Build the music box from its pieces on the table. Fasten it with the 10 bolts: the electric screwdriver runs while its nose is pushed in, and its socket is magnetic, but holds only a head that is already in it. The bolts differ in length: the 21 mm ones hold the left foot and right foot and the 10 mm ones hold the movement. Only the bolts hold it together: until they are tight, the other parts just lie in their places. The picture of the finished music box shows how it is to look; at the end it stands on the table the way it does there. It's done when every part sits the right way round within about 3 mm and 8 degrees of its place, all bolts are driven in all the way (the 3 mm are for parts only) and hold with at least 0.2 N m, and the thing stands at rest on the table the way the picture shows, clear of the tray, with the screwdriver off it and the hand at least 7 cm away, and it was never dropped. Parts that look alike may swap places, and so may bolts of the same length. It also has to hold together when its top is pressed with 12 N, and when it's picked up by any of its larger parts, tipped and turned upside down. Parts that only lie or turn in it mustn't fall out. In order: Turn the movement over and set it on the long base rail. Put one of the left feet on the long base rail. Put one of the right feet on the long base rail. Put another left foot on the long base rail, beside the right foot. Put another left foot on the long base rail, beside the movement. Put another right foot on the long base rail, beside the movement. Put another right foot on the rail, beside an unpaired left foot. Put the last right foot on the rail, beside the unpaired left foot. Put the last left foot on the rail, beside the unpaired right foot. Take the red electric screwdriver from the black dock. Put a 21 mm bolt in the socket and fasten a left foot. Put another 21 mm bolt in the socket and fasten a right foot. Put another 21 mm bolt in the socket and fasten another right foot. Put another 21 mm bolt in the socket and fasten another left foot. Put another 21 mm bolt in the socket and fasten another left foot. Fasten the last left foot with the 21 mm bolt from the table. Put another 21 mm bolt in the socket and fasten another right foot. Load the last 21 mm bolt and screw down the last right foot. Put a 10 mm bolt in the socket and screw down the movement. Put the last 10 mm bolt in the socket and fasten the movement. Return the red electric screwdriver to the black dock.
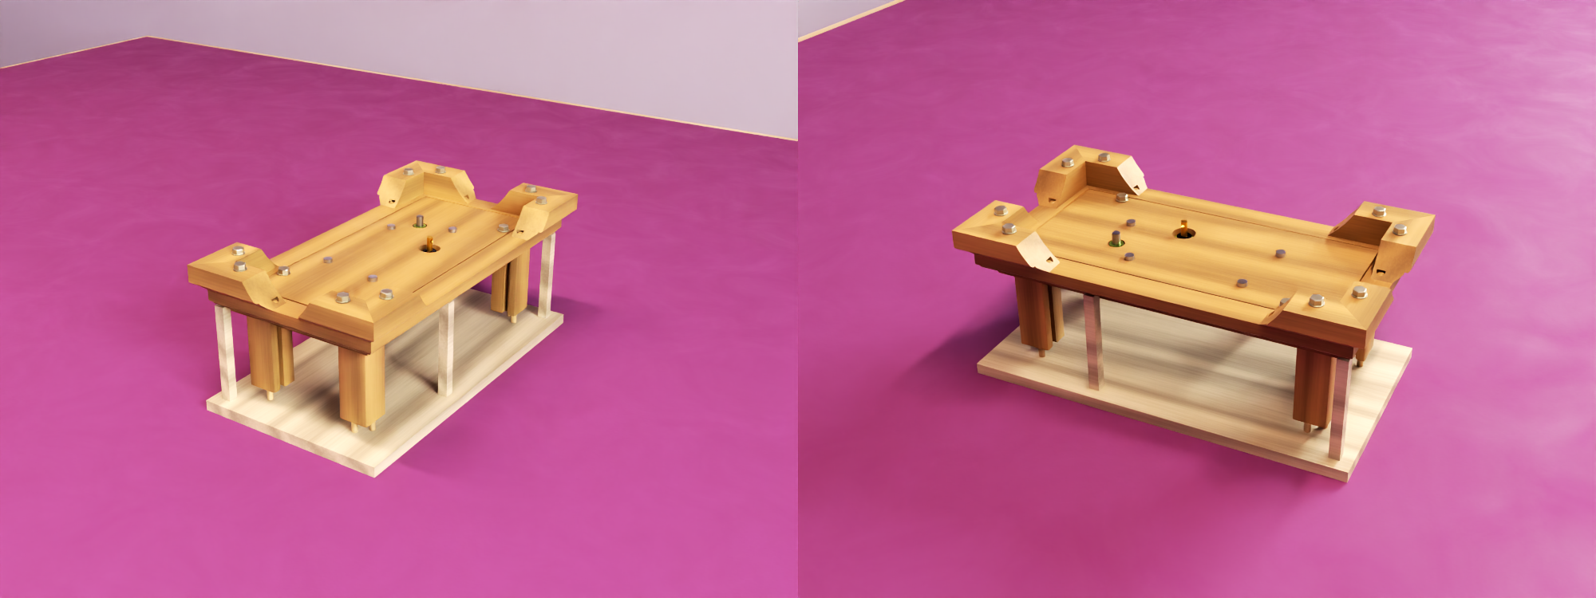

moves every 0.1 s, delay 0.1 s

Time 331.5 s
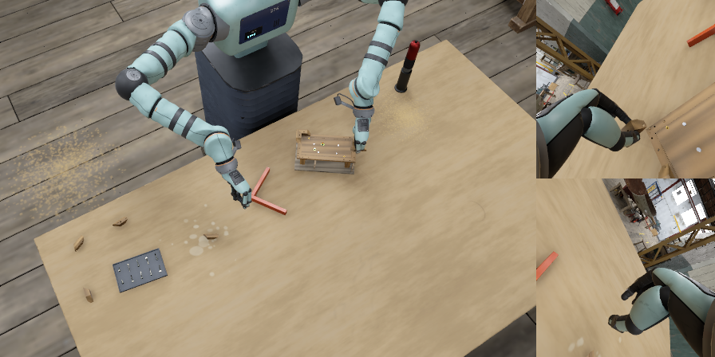C559 R482837431489597479566491425017t512519604i512560605m505537563e409774492 L575841482499600500496500600005t512473604i513448605m506462553e598760567

R480513490500517508500t500499500i500501500 L492520497500510500500
R481511489500517508500 L498517499
R482512490499517508500 L500513501
R482513492499516508500t501499500 L500507502
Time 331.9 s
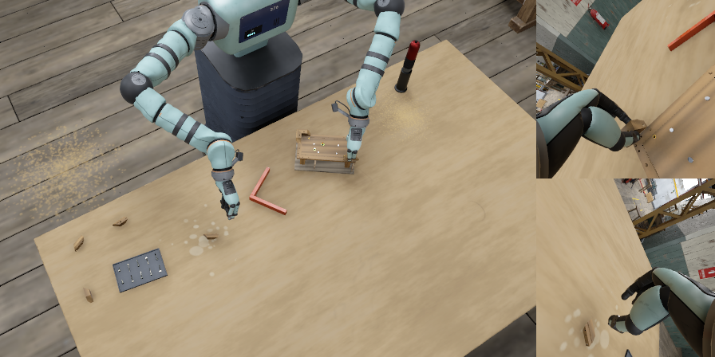C559 R472843426473595483545497411018t512518604i512561605m505537563e412776490 L571850480499600500508500600005t512473604i513448605m506462553e596766563

R483513493500516508500
R485515493500517508500
R487517493499517508500
R490520494499516508500e526514489
